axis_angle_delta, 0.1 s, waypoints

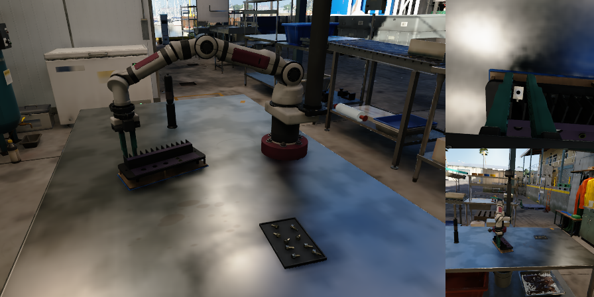R 551 -26 52, 0 0 -100, -95 -30 0, 19. Camera 518 965 480, -25 -88 -40, -96 29 -2

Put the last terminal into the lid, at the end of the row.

position: 0.0 0.0 0.1; rotation: -0.65 -0.62 0.45 0.8; gripper: 1.6
